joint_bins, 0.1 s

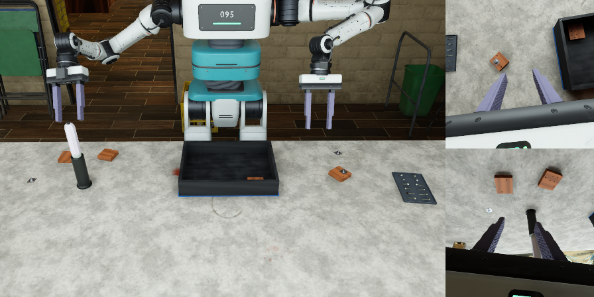R joints -20 52 44 111 -112 82 3, 421 -531 164, 59 6 -80, 10 98 14, 68. L joints 113 70 -122 127 67 -64 -117, 459 299 150, 43 0 -90, 0 -100 0, 58. Torso joints 350. Base. Camera 1538 -31 781, -83 1 -56, 1 100 0

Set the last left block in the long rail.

133 138 110 114 126 125 123 135 128 128 128 128 128 128 128 116 128 128 128 128
